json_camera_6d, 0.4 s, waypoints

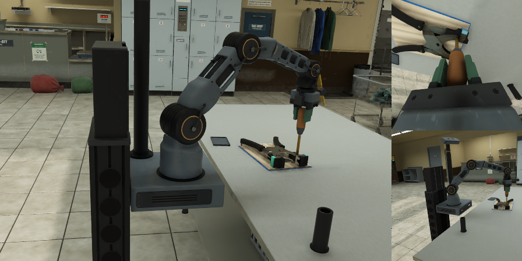R 415 -51 1510, -4 96 29, 70 24 -67, 34. Base. Camera 567, 5 -96 -29
{"arm": {"position": [0.415, -0.051, 1.510], "rotation": [0.713, -0.175, 0.679, 0.700, 0.238, -0.673], "gripper": 0.034}, "base": [0.000, 0.000, 0.000]}

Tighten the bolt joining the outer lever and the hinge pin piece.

{"arm": {"position": [0.414, -0.046, 1.511], "rotation": [0.713, -0.173, 0.679, 0.699, 0.239, -0.674], "gripper": 0.024}, "base": [0.000, 0.000, 0.000]}
